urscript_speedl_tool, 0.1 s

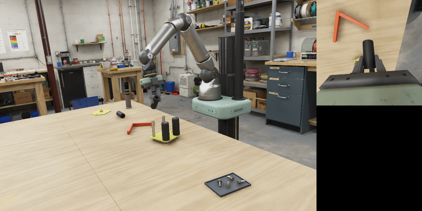R -32 271 1189, 14 97 -18, 88 -5 47, 32. Base. Camera 426, -2 24 97, 100 7 0

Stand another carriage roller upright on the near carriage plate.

speedl(in_tool([-0.228, -0.026, 0.014, 0.03, -0.55, -0.07]), a=5)
rq_move(202)
set_base([0.000, 0.000, 0.00])
